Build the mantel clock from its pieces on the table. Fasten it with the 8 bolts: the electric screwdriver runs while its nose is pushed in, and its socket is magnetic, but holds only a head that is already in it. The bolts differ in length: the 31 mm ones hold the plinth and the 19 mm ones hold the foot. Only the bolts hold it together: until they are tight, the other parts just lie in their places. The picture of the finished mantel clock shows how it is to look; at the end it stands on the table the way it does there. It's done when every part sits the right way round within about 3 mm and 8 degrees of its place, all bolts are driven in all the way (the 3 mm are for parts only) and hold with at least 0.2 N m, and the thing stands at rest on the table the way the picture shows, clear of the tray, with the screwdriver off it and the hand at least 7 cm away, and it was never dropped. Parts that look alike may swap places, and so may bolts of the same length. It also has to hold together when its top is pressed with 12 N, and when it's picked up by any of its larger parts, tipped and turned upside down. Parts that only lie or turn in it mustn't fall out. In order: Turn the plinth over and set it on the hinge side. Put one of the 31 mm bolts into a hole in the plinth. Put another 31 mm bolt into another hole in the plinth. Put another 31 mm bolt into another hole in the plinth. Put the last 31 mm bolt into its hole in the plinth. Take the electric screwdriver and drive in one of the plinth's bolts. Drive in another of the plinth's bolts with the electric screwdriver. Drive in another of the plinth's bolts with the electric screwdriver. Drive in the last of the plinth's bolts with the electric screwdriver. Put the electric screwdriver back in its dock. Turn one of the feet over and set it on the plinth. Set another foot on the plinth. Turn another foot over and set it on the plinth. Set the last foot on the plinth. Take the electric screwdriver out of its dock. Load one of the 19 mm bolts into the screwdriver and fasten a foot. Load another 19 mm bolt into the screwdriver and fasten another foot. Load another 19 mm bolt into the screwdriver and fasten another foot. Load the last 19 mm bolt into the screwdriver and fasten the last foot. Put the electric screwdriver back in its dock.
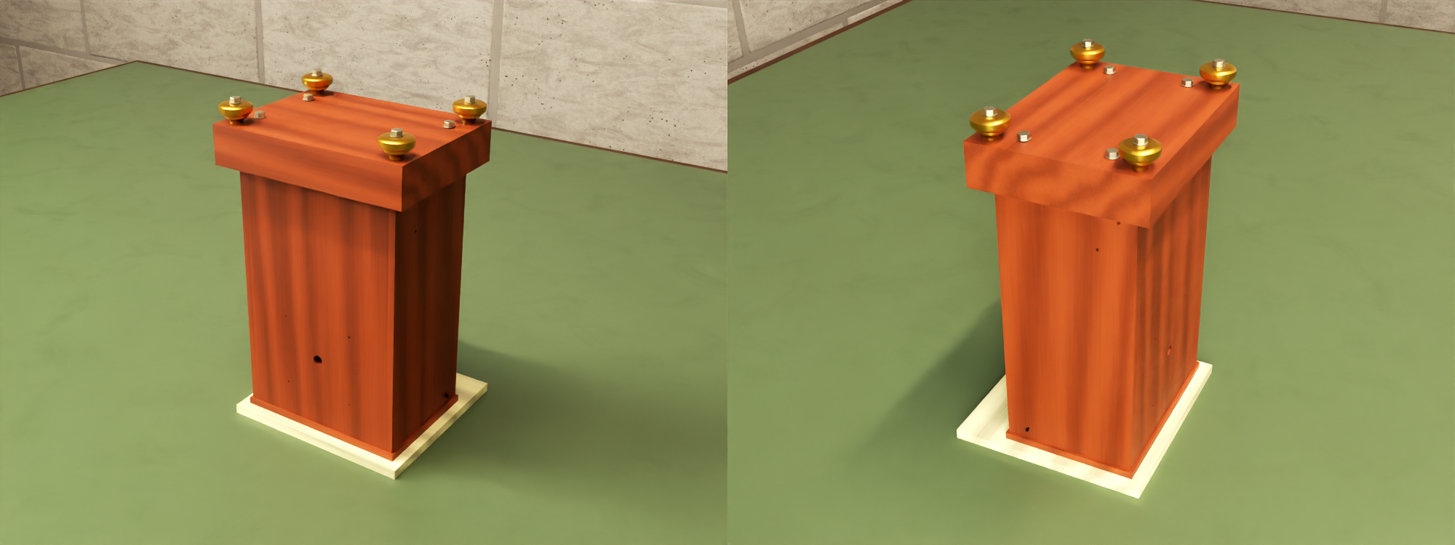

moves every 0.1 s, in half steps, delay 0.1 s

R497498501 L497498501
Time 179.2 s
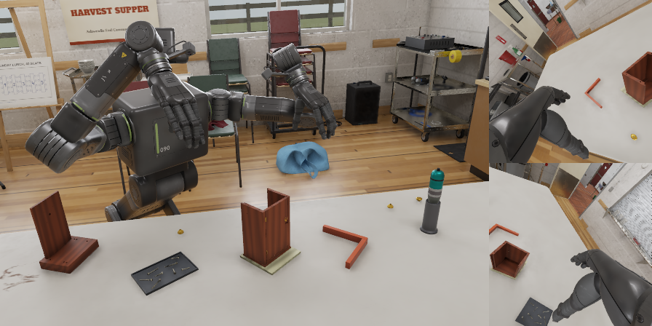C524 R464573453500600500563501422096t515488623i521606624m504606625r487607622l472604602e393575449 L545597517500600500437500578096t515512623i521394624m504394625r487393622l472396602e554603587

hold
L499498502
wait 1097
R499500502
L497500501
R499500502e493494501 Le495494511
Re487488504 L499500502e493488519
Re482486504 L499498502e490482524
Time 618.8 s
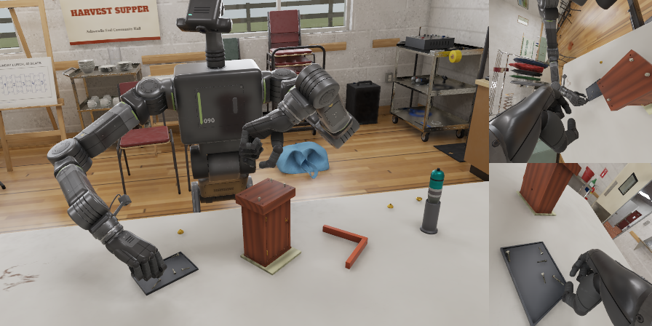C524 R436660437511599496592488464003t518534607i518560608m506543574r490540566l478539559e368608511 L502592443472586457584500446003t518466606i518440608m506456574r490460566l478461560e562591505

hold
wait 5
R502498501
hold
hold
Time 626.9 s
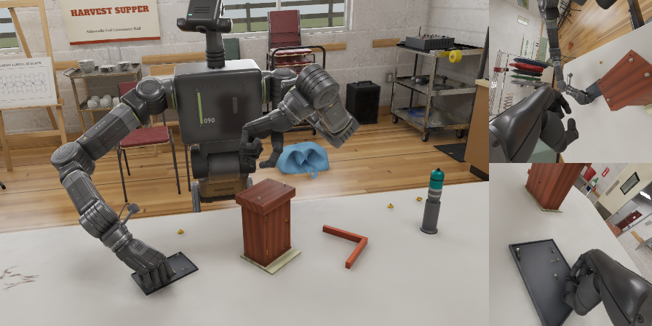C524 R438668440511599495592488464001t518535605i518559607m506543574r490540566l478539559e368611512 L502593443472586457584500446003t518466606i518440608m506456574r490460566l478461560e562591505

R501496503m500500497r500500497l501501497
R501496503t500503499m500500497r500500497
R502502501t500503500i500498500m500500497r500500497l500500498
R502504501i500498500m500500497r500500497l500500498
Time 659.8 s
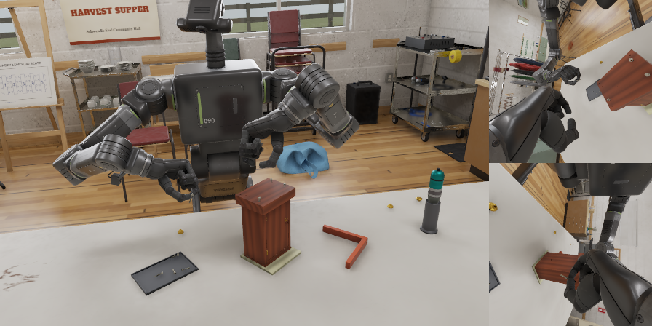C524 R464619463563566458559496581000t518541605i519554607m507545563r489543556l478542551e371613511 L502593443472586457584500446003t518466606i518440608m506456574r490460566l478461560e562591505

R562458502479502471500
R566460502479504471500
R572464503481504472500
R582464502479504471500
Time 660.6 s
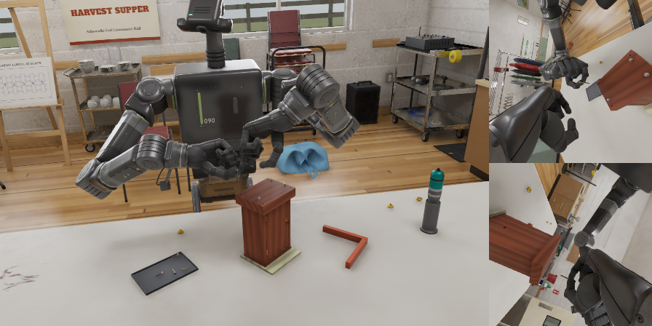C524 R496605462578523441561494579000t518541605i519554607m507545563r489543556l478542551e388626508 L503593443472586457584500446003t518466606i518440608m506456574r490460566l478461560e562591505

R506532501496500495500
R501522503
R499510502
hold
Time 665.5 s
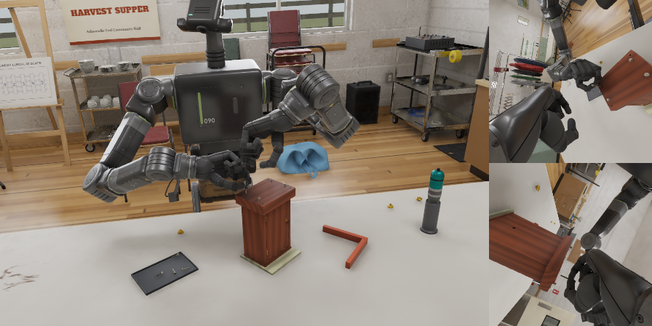C524 R498612461577524441561497579000t518541605i519554607m507545563r489543556l478542551e389628509 L503593443472586457584500446003t518466606i518440608m506456574r490460566l478461560e562591505

hold
hold
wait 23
R499500502
hold
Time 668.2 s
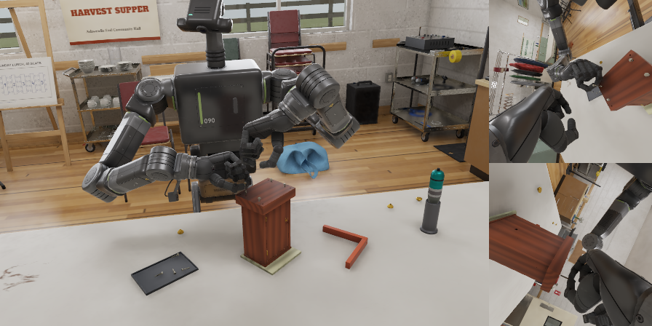C524 R498613461577525441561498579000t518541605i519554607m507545563r489543556l478542551e389627509 L503593443472586457584500446003t518466606i518440608m506456574r490460566l478461560e562591505

R499500502
R501500503
R501500503
R501500503
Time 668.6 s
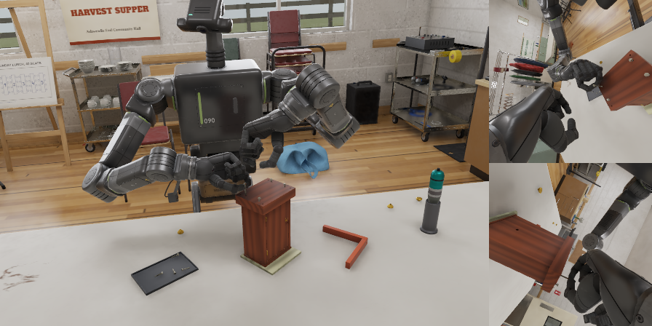C524 R497614461577526441561498579000t518541605i519554607m507545563r489543556l478542551e389628509 L503593443472586457584500446003t518466606i518440608m506456574r490460566l478461560e562591505

hold
R501500503
R501500503
R499502502
R500504500
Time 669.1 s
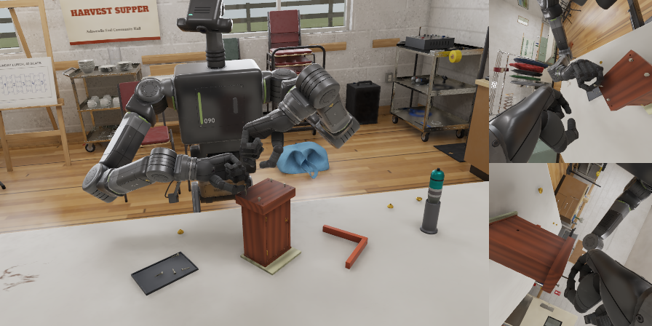C524 R498614461577526441561498579000t518541605i519554607m507545563r489543556l478542551e389628510 L503593443472586457584500446003t518466606i518440608m506456574r490460566l478461560e562591505

R502508501
R501508503
R501508503
hold
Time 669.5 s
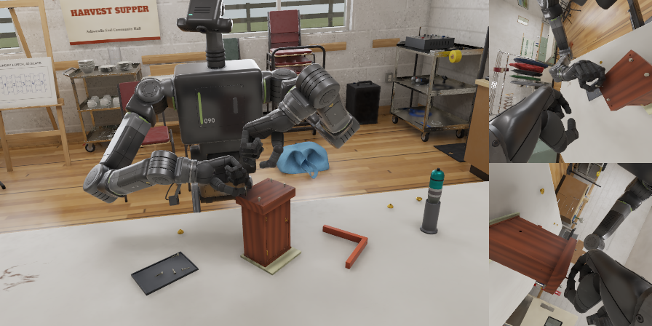C524 R498616461577526441561498579000t518541605i519554607m507545563r489543556l478542551e389629510 L503593443472586457584500446003t518466606i518440608m506456574r490460566l478461560e562591505

R501502503
hold
hold
hold
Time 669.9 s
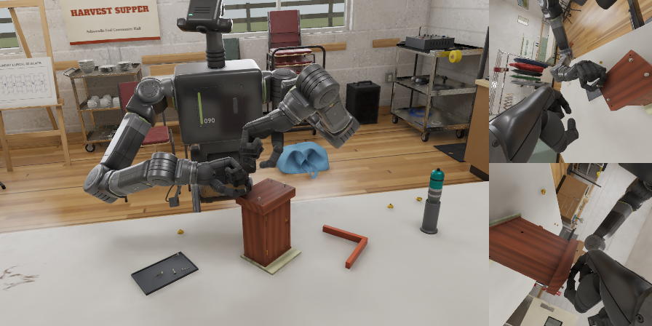C524 R498617461577525441561498579000t518541605i519554607m507545563r489543556l478542551e389629511 L503593443472586457584500446003t518466606i518440608m506456574r490460566l478461560e562591505

hold
hold
hold
hold
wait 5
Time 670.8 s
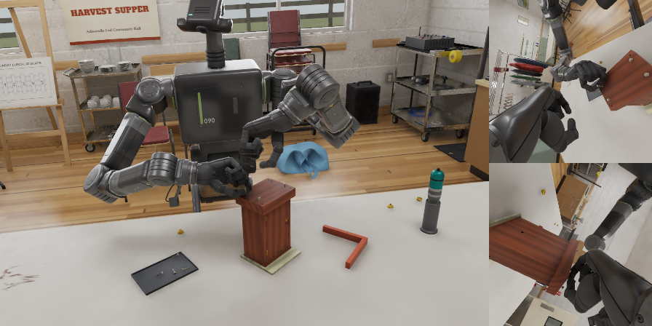C524 R498617461577526441561498579000t518541605i519554607m507545563r489543556l478542551e389629511 L503593443472586457584500446003t518466606i518440608m506456574r490460566l478461560e562591505

hold
hold
hold
hold
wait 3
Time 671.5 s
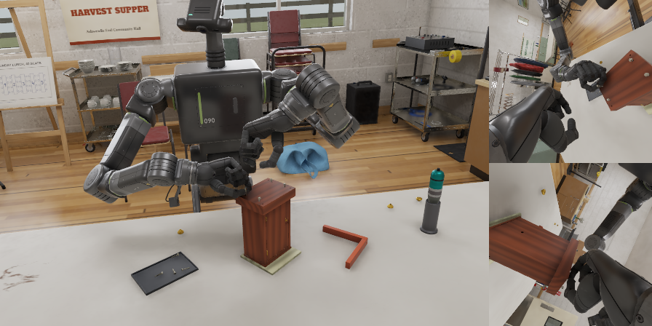C524 R498617461577526441561498579000t518541605i519554607m507545563r489543556l478542551e389629511 L503593443472586457584500446003t518466606i518440608m506456574r490460566l478461560e562591505

hold
hold
hold
hold
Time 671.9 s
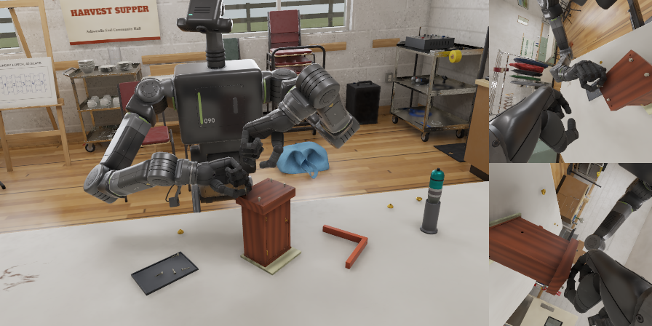C524 R498617461577526441561498579000t518541605i519554607m507545563r489543556l478542551e389629511 L503593443472586457584500446003t518466606i518440608m506456574r490460566l478461560e562591505

hold
hold
Rt500502499i500498499
Rt500499500i500501500
hold
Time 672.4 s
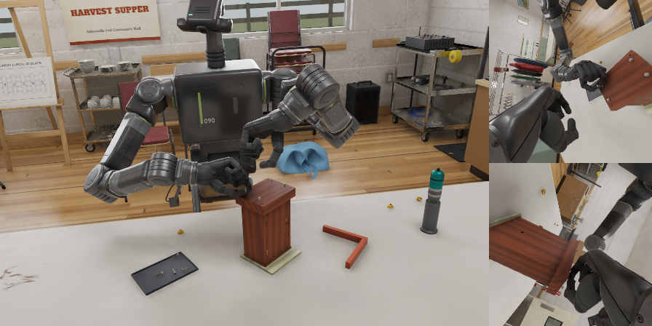C524 R498617461577526441561498579000t518541605i519554607m507545563r489543556l478542551e389629511 L503593443472586457584500446003t518466606i518440608m506456574r490460566l478461560e562591505

Rt500498500i500502500
Rt500495500i499504500m500499502r500499502l500499501
Ri499504500m500499506r500498503l500498503
Rt500496501m500498507r501497504l501497504
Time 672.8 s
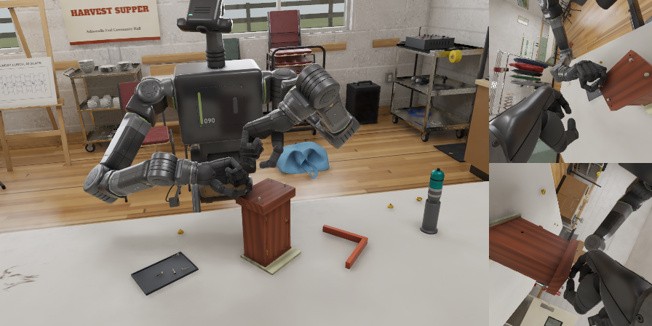C524 R498617461577526441561498579000t518538605i519557607m507544564r490542557l478541552e389629511 L503593443472586457584500446003t518466606i518440608m506456574r490460566l478461560e562591505

Ri500502501m499500506r500499506l501499505
Rm499500505r500500504
Rm500501503r500500502l500500502
Rm500500502r500500502l500500502
